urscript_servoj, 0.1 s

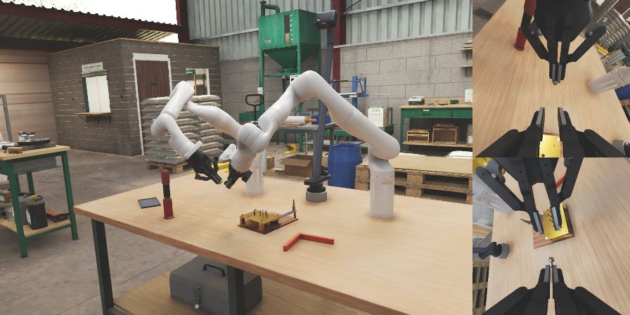R joints -32 55 -54 83 3 77 52, 476 -203 944, -39 55 -74, 79 -22 -57, 3. L joints 35 52 24 72 -67 85 -95, 491 -109 944, -37 -67 -64, -87 0 50, 20. Camera 1568 829 1297, -75 -63 -18, -64 77 -5
servoj([-0.5593, 0.9524, -0.9408, 1.4403, 0.0444, 1.3376, 0.9080]) # right
rq_move(246) # right
servoj([0.6099, 0.9122, 0.4163, 1.2554, -1.1780, 1.4813, -1.6667]) # left
rq_move(195) # left

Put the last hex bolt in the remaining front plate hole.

servoj([-0.5358, 1.0346, -0.9863, 1.4425, 0.0849, 1.2922, 1.0598]) # right
rq_move(254) # right
